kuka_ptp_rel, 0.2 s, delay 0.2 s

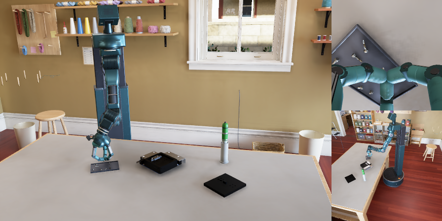R joints 8 21 94 -33 -95 -122, 507 -112 786, 2 6 -100, -28 96 5, 0, tips 0 -9 136, 7 4 136, -7 4 135. Torso joints 612. Base. Camera 2071 -161 1548, -92 24 -30, 26 97 -3

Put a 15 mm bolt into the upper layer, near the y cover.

PTP_REL {A1 3.58, A2 2.80, A3 -4.46, A4 2.57, A5 -1.80, A6 3.37}
GRIP(0.0)
